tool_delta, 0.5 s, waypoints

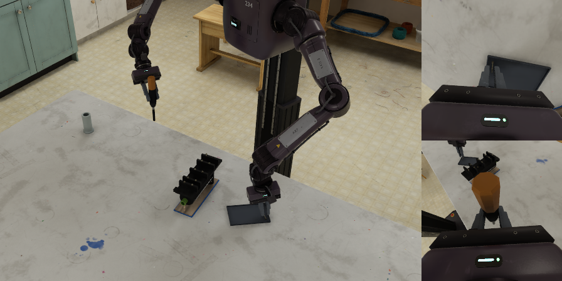R -223 1093 1712, 30 65 -70, -92 0 -40, 28. L 212 1298 1274, 14 99 3, -97 14 -19, 10. Base. Camera 1332, 1 61 79, 100 -1 0

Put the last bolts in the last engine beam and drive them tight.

R501500500500500500473 L510502516500500500500 B500500500
